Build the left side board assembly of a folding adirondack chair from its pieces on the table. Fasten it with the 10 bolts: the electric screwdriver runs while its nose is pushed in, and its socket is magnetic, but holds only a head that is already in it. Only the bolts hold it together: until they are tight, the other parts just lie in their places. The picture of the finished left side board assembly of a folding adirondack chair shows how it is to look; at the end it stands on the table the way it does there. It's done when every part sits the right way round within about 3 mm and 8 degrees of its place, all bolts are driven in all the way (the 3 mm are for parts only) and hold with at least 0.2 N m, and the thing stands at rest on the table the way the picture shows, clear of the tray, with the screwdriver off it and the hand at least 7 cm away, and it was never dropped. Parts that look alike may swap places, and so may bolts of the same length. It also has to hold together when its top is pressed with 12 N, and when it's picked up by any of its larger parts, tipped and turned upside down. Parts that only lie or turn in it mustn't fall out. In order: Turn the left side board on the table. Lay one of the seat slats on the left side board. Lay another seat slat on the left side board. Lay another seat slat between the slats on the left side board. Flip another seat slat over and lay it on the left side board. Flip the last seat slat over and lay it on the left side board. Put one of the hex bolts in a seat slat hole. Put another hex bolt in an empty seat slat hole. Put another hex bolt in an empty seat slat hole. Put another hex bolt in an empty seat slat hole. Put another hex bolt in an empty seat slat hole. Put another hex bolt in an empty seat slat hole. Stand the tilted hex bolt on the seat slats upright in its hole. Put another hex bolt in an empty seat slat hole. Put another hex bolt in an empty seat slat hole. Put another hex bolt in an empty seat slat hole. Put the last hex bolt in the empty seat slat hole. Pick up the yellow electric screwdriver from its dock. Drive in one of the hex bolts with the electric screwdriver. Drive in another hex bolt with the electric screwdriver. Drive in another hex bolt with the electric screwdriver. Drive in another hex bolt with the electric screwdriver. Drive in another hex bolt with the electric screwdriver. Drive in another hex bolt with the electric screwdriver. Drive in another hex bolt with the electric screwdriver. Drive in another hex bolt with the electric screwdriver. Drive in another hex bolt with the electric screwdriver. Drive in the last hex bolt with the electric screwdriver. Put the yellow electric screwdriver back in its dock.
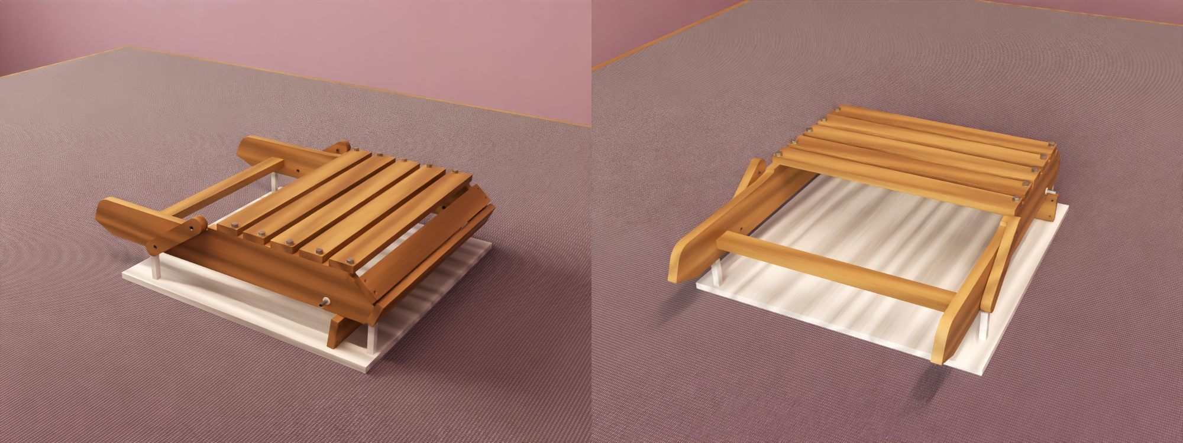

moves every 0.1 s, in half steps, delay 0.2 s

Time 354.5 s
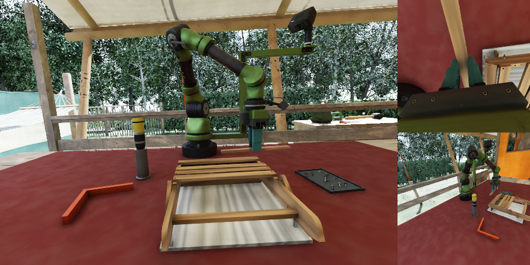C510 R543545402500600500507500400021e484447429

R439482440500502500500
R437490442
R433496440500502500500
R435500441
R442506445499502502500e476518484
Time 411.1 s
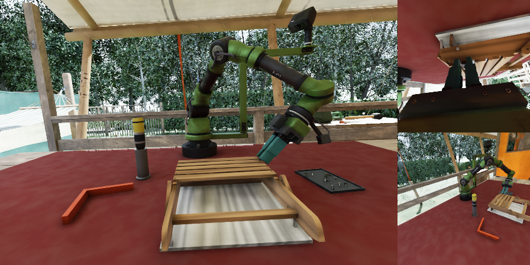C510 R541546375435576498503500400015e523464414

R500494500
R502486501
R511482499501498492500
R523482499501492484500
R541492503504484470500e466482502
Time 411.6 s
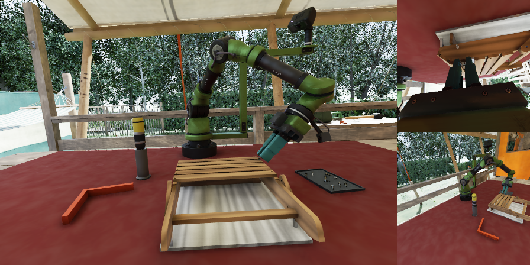C510 R542545375435576498503500400012e522463414

R560504503506478456500
R578516504510474442500
R590526506515470435500
R595532506519468435500
R595534506523468434500e443550448
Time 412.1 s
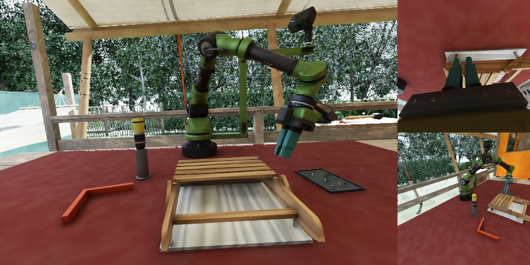C510 R557545376470595494523501403012e513459414

R595534506527468435500
R594532503530470438500
R583528504528474446500
R566524505525478456500
R546518502518484470500
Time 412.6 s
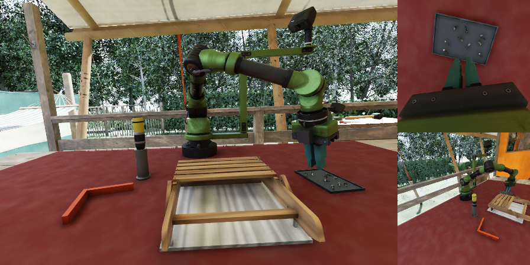C510 R583554377527595517550502414012e501474402

R527512502510490482500
R512506502505496491500e499526491
hold
hold
hold
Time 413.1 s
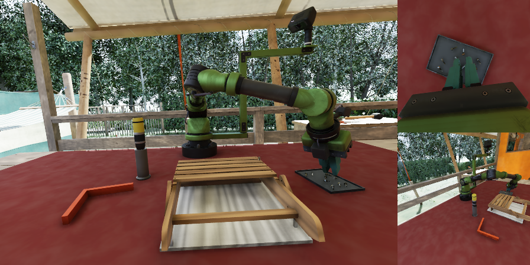C510 R592557378542585532560500420012e500489395

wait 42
R504500501501500498500
R511502506503502497500
R520508511504506493500
R528512517508510490500
R530514518508510488500
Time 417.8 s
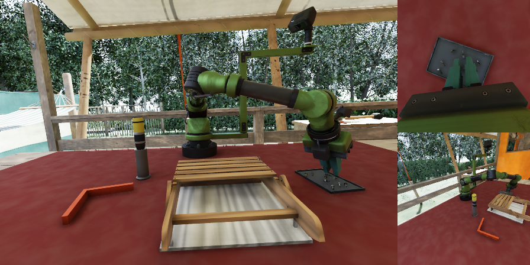C510 R593557379544584532559500419012e500490395

R530514518508508488500
R521514513505506491500
R512514508
R505512504501502498500
R502510501
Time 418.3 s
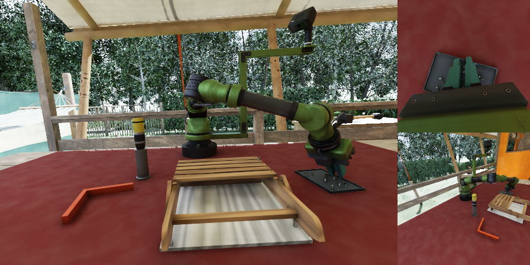C510 R600561383554577534553500415012e500496393

hold
hold
R500500500500500500496
hold
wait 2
R500500500500500500497
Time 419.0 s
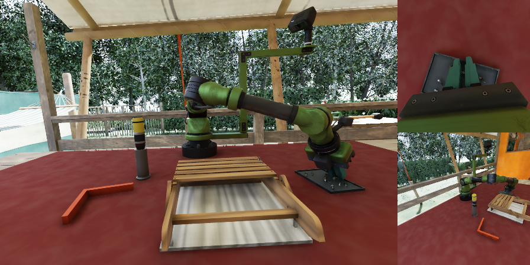C510 R601563383555577533552500415012e500497393

hold
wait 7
R500500500500500500511
hold
hold
hold
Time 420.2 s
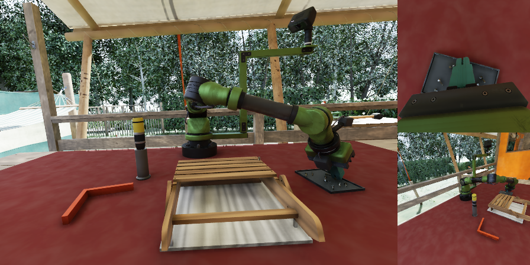C510 R601563383555577533552500415002e500497393

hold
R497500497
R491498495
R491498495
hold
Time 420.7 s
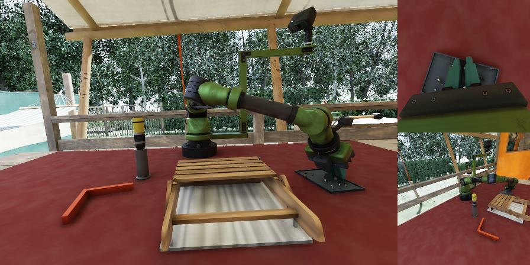C510 R600563383555577533552500415013e500497393

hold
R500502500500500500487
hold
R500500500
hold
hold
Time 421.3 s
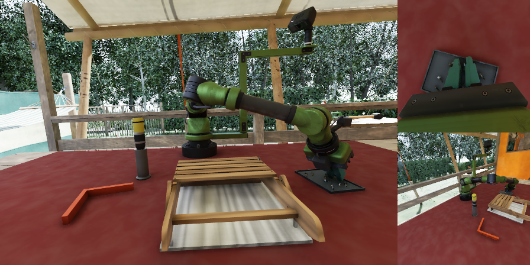C510 R599563383555577533552500415013e499497393

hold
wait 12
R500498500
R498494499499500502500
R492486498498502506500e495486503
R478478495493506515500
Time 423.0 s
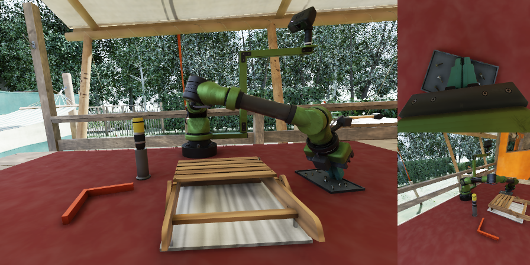C510 R599563383555577533552500415006e499497393

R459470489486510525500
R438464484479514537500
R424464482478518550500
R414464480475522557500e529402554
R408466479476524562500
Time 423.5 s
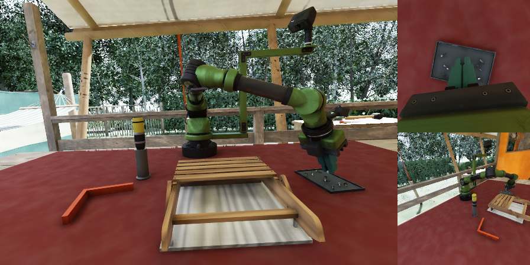C510 R590556380541588522545500411006e498482398

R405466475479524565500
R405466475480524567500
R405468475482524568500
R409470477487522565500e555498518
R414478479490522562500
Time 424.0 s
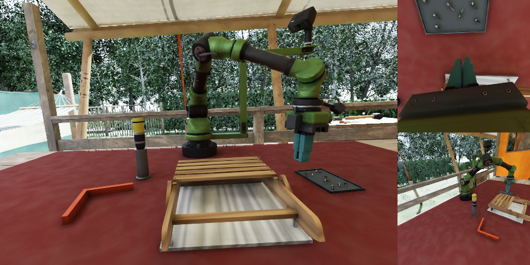C510 R568548375494600500526501404006e509462411

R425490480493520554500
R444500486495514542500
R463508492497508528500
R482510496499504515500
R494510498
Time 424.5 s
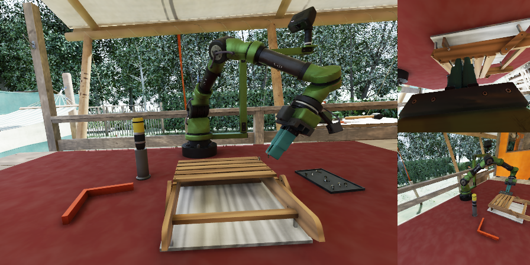C510 R544542369440580497505500400006e522464414

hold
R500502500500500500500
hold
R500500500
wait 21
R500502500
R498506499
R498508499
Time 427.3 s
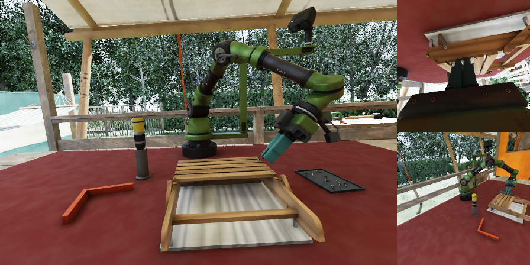C510 R542544368435576498503500400006e524466413

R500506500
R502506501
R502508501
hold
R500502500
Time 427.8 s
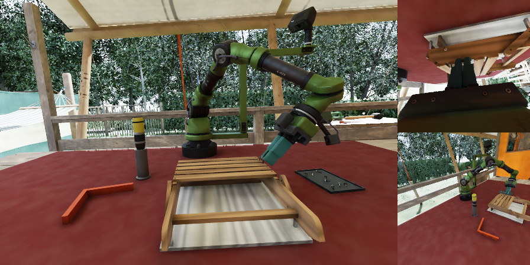C510 R542545368435576498503500400006e525467412

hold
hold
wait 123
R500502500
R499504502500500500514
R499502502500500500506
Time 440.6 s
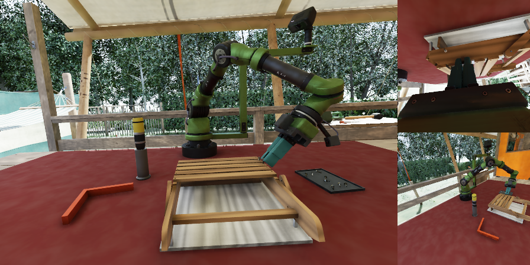C510 R542546368435576498503500400006e525467412

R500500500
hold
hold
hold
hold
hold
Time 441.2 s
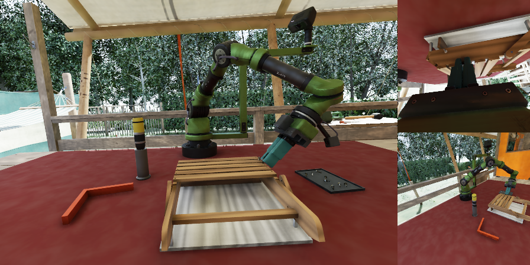C510 R542546368435576498503500400006e525467412

R500498500
R500492500
R504486501501502498500
R511480506500504494500
R522482511499510483500
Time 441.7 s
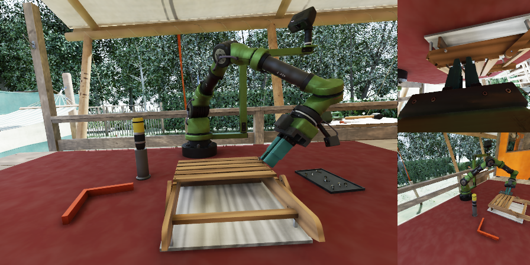C510 R542546368435576498503500400012e525467412

R536490518497516470500
R550502527497522459500e457484497
R564516536494528448500
R574524539491532443500
R579526540488534439500
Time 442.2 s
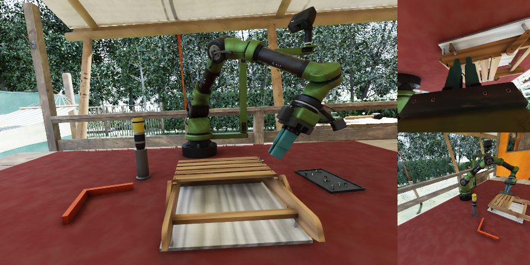C510 R550543372452588503491499400012e519463413

R574524537485532443500
R559520532485526455500e460484508
R548516526486520464500
R544516527489518469500e503472530
R542516526488518471500e547448570
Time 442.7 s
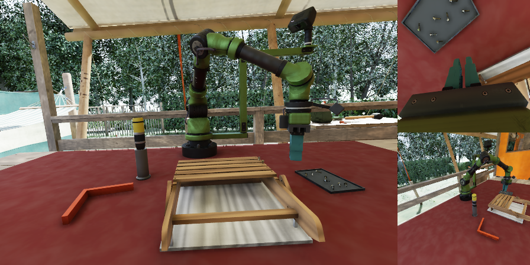C510 R569549382501600498463498407012e505457415

R541514522485518470500
R543510518483518469500
R543510518482518471500
R548512522481520469500
R549514524477522467500
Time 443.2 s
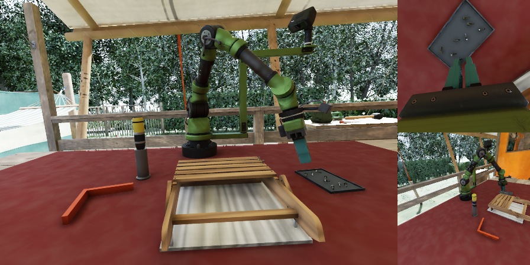C510 R579553388525596484449499414012e516447431

R538510519479518474500
R522506509487512483500
R511504504494506492500
hold
hold
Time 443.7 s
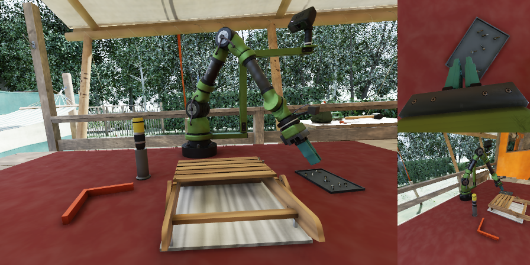C510 R590556393544582462435500424012e530446444

hold
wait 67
R500494500
R497490501
R484486499500502500500
R467484498501506503500
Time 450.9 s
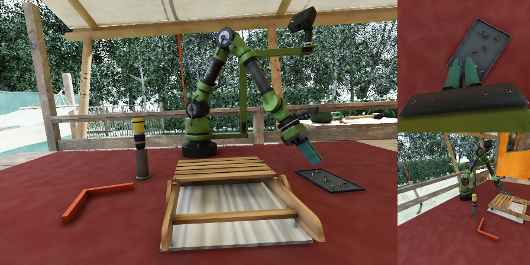C510 R591556394545580460434500425012e531446445

R452490499503510503500e472484510
R442500502505514504500
R461510509504516506500e499494516
R493514521504516506500
R514510521503512503500
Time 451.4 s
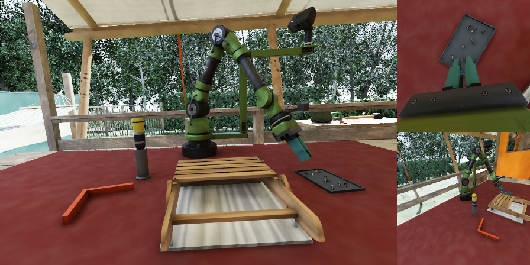C510 R582553394540582459428501430012e525443448

R520506515502506501500
R520506511501504503500
R521504513501504503500
R522502511501506503500
R522504511
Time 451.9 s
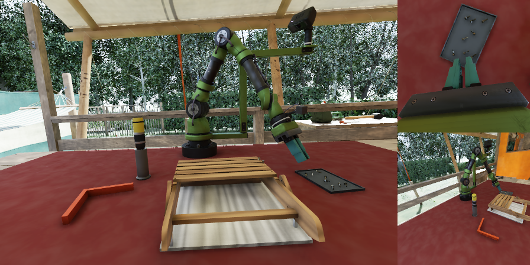C510 R584556398535584458422501437012e530444452

R520504511501504503500
R516502509
R509502505502502501500
hold
hold
